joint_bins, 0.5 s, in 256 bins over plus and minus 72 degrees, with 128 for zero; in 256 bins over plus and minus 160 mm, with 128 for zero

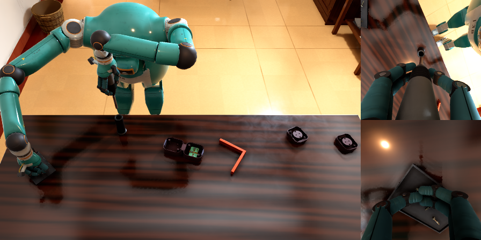R joints 89 64 -78 67 -87 73 -66, 597 -366 762, 0 0 -100, -5 -100 0, 0, tips 0 -6 128, 12 4 129, -12 4 130. L joints 127 38 -65 105 -69 98 -112, 364 -36 1052, 0 -1 -100, -87 50 0, 24, tips 0 22 145, 12 -18 145, -12 -20 146. Torso joints 415. Base. Camera 1258 241 1935, -64 1 -77, 0 100 1

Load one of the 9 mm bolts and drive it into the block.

128 128 128 128 128 128 128 0 128 128 128 128 128 128 128 128 128 128 128 128 128 128 128 128 19 128 128 128 128 128 128 128 127 128 128 128 128 128
